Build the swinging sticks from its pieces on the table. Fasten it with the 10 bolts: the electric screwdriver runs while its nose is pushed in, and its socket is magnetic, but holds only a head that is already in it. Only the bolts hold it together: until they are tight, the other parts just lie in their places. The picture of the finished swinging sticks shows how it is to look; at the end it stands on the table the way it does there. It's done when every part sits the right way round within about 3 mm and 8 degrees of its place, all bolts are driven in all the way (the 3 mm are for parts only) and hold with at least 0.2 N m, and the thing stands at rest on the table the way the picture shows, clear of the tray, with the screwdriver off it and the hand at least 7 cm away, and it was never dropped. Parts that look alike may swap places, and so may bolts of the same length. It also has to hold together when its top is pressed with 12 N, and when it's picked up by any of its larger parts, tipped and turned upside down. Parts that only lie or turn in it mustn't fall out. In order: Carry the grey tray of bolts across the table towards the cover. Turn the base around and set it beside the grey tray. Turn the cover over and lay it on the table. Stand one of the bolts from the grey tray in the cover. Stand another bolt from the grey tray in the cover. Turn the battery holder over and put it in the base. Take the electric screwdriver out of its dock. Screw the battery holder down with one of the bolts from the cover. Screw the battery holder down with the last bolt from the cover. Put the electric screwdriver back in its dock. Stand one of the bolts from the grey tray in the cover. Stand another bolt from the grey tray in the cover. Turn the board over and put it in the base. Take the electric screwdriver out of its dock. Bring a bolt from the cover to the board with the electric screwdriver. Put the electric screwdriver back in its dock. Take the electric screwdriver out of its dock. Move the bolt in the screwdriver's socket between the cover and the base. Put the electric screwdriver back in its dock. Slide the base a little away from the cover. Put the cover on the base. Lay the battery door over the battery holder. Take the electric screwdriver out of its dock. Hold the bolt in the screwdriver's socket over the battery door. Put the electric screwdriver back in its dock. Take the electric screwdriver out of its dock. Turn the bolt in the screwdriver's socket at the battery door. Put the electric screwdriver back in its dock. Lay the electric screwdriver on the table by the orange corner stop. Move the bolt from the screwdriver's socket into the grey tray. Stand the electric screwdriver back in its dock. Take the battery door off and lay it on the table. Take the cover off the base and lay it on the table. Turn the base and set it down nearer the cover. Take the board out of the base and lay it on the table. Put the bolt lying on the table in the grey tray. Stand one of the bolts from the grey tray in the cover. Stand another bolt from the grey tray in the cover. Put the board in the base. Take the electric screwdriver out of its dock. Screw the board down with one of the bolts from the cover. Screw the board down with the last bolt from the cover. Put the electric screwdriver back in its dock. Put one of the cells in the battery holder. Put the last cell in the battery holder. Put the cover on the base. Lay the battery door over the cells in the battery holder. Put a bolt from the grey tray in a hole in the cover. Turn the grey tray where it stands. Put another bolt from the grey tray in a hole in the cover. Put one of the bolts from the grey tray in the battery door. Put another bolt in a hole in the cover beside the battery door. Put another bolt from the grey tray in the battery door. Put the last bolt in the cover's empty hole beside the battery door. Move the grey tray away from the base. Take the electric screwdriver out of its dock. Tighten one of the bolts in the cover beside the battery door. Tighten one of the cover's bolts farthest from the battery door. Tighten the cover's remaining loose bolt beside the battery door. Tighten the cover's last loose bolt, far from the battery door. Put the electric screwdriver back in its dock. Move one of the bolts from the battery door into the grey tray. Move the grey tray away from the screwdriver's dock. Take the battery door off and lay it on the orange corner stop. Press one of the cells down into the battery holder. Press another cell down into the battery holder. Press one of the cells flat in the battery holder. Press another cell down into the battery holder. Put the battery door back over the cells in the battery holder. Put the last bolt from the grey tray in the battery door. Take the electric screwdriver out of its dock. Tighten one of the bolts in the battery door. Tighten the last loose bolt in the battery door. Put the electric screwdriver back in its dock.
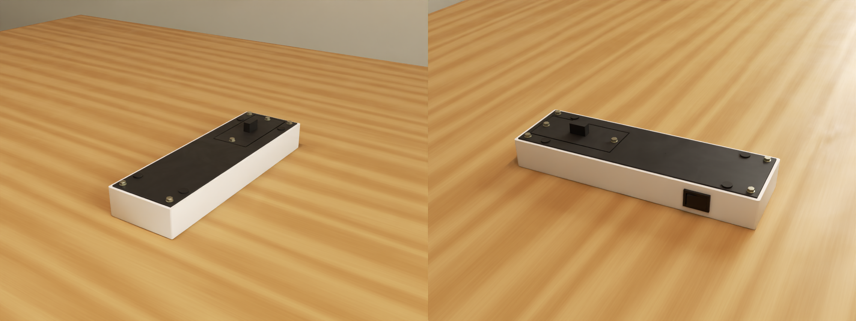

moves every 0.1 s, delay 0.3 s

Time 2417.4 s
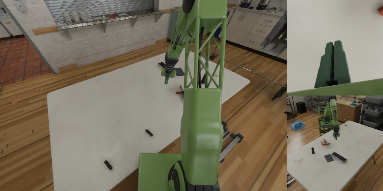C548 R549666435496599486596500471002e549507377 E502548

B538440527
B536438528
B535437528
B534437528
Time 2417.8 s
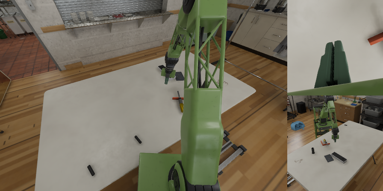C548 R549667435496599486596500471002e549507377 E502548

B532437528
B530437528
B528438527
B526439526
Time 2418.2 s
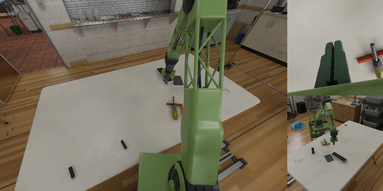C548 R549667435496599485596500471002e548507377 E502548

B524441525
B521443524
B519446523
B518449521
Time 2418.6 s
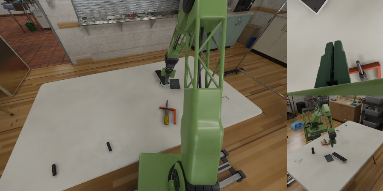C548 R549667435496599485596500471002e548507378 E502548

B515452520
B512456518
B511461516
B510466514
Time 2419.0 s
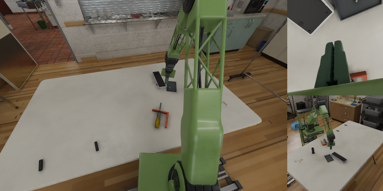C548 R549667435496599485596500471002e549507378 E502548

B507470513
B506475511
B505480508
B503485506
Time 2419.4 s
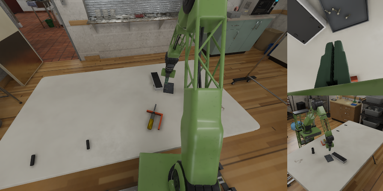C548 R549667435496599485596500471002e549507379 E502548

B502490504
hold
R500500500
hold
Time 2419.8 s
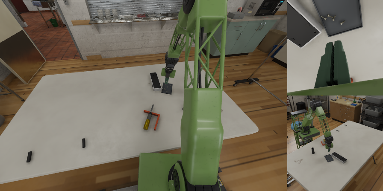C548 R549666435496599486596500471002e550507379 E502548

hold
hold
hold
hold
hold
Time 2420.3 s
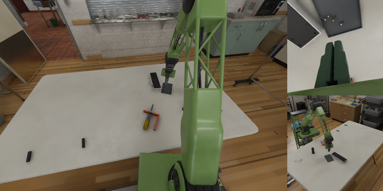C548 R549667435496599486596500471002e551507379 E502548

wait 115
R501502502500501500500
R503508509501507499500
R505516517503514497500
R507523524505520496500
R509527528506523496500
R509528528506523497500
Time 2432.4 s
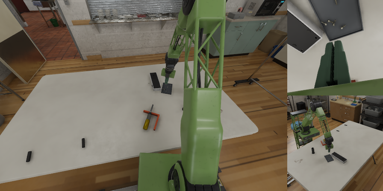C548 R550669438496599487593499464002e551508380 E502548

R508525525505521498500
R506520518504516498500
R504516511503510499500
R501513505
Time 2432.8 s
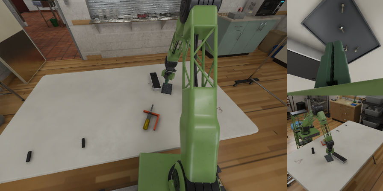C548 R553681450498600495575499434002e552518389 E502548

R500512502501501500500
R499508501
R500503501
R500501501
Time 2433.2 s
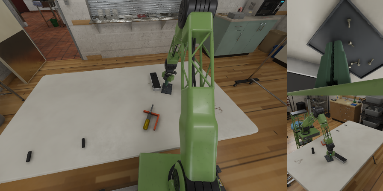C548 R555688454498600499566500425002e553524395 E502548

hold
hold
hold
hold
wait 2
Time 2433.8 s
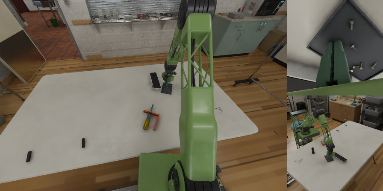C548 R555689455498600499566500425002e553525396 E502548

R500501499
R499502499
R499504500
R500504500
R500500500
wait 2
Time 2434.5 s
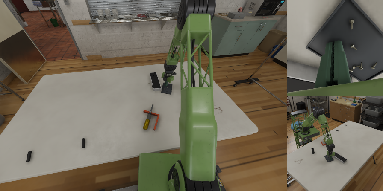C548 R555690455498600499566500425002e553526396 E502548

hold
hold
hold
hold
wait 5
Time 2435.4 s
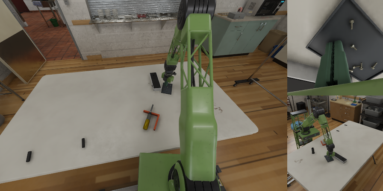C548 R555690455498600499566500425002e553526396 E502548

R500498499
hold
R500499499
hold
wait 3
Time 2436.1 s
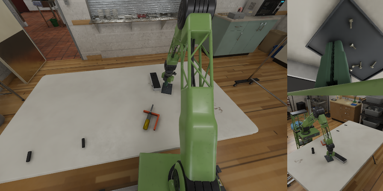C548 R555689454498600499566500425002e553525396 E502548

hold
R500500500500501500514
R500500500500501500504
R500499500
R501492500500499500500
R504480500500498500500
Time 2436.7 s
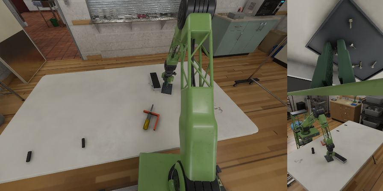C548 R555689454498600499566500425017e553525396 E502548

R513476497500492500500
R524482494501482500500
R533488492501476500500
R538488491502473500528
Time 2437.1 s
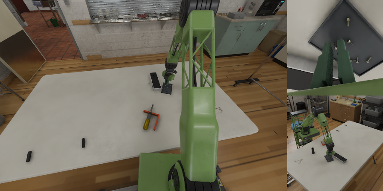C548 R556683454498600499568501427010e554522393 E502548

R539489492502471500500
R540488492501471500533
R541487492501472499500
R543488492502472499512
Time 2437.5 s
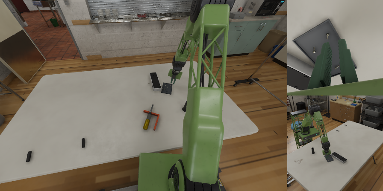C548 R571677451499600502590502457022e563516387 E502548

R540489492502473499500
R536490491502474499504
R527492493501480499500
R519494496501487499500
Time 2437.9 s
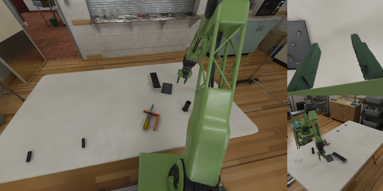C548 R589672447499600504600501500056e575512382 E502548

R511497499501492499500
R505498500500496499500
hold
R500501500500500500500
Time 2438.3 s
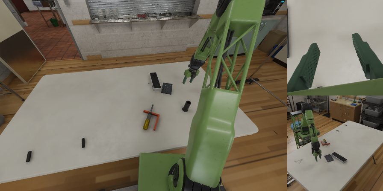C548 R600669444499600506596500527060e583510377 E502548

hold
hold
hold
hold
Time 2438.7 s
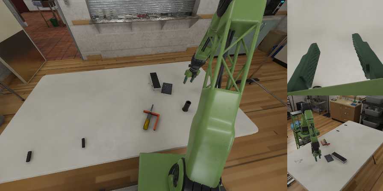C548 R601669444499600506596499529060e583510377 E502548

hold
B500503499
B499507497
R499500501 B497513494
B496518492
B495523489
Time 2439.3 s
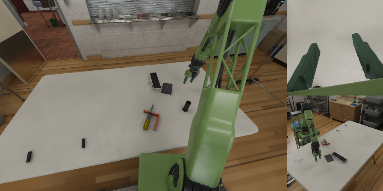C548 R601669444499600506596499529060e584510377 E502548

B493528487
B492533485
B491538483
B489542481
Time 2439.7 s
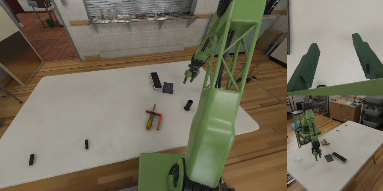C548 R601669444499600506596499529060e584510377 E502548

R500499499 B487546480
B485549478
B484553476
B482556475
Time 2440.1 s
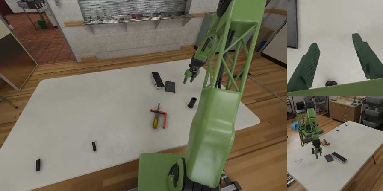C548 R601669445499600506596499529060e585510378 E502548

B479558474
B477560472
B475562471
B473564471
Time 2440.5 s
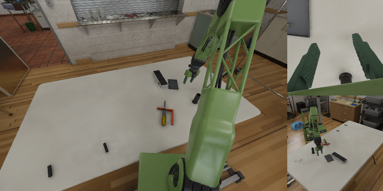C548 R601669444499600505596499529060e585510378 E502548

B471565470
B469564470
B468564469
B466564469
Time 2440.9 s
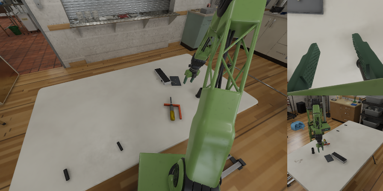C548 R601669444499600506596499529060e585510379 E502548

B464562470
B464560470
B463558471
B462556471
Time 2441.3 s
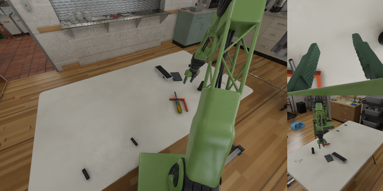C548 R601669444499600506596499529060e585510379 E502548

B463554472
B463551473
B463547475
B465543476
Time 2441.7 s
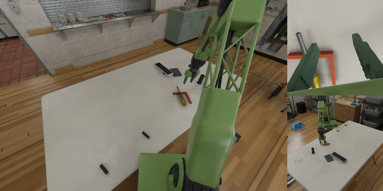C548 R601668444499600506596499529060e585510379 E502548

B467540478
B469536479
B470532481
B473529483
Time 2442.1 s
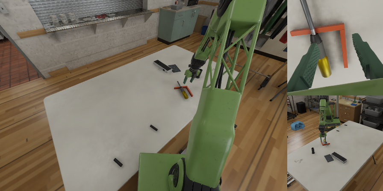C548 R601669444499600506596499529060e584510379 E502548

B477526485
B479521487
B482516489
B487513491
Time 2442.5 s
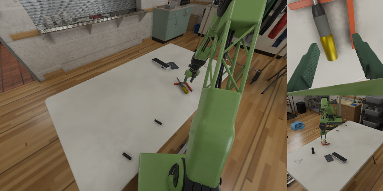C548 R601668444499600506596499529060e584510378 E502548

B491510494
B494506496
hold
hold
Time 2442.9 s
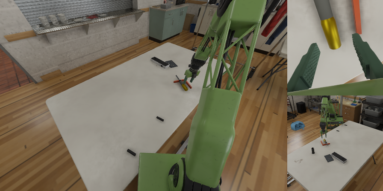C548 R601669444499600506596499529060e584510377 E502548

hold
hold
hold
hold
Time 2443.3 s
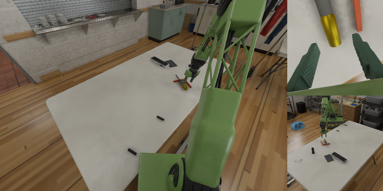C548 R601669444499600506596499529060e583510377 E502548

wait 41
R500501501500500500495
R497508505
R494516510500500500494
R493521513500499500500
R494521513
R495519510
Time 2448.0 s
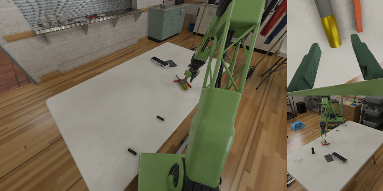C548 R600670446499600506596499529055e583511378 E502548

R496515505
R498514502
R499514502
R500513501
